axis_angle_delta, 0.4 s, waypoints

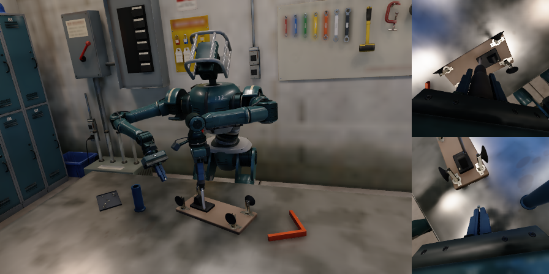R 441 -124 85, 30 53 -79, 87 -49 0, 2. L 546 107 175, 1 -1 -100, -86 -51 -1, 36. Base. Camera 1493 541 677, -87 -36 -32, -35 93 -10

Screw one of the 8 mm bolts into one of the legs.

right position: 0.0 0.0 0.0; gripper: 0.0
left position: 0.0 0.1 -0.6; gripper: 0.0
